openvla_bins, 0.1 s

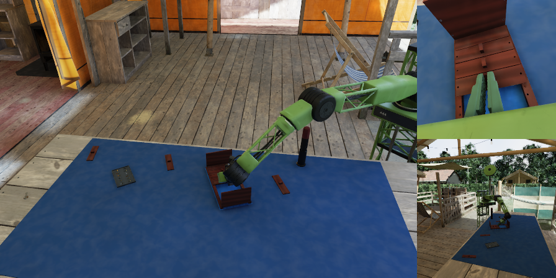R 86 197 1630, -14 20 97, 97 -15 17, 7. Base. Camera 1097, -3 -83 -56

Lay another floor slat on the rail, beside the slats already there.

128 128 128 128 128 128 53 128 128 128
